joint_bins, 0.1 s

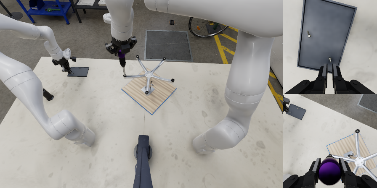R joints 37 24 -38 72 30 73 131, 385 124 1141, 33 18 -93, 44 -90 -2, 36. L joints -44 51 -28 86 28 50 81, 532 580 807, 0 0 -100, -96 -26 0, 9. Camera -93 4 1570, 51 3 -86, 6 -100 0

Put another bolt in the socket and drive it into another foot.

128 128 128 128 128 128 128 80 128 128 128 128 128 128 128 29
